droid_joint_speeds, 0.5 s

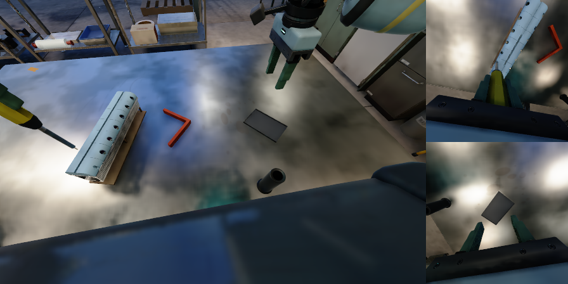R joints 135 45 -87 97 -79 100 -37, 530 -241 974, 0 0 -100, 100 0 0, 60. L joints 147 62 -90 107 108 -108 48, 459 333 1034, 0 -1 -100, 0 -100 1, 30. Torso joints 330. Base. Camera 206 -11 1215, 51 -9 -85, -17 -99 0

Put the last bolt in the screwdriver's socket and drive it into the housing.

[0.00, 0.00, 0.00, 0.00, 0.00, 0.00, 0.00, 0.46, -0.05, 0.02, -0.01, 0.04, -0.04, 0.05, 0.00, 1.00, 0.000, 0.000, 0.000, 0.000]
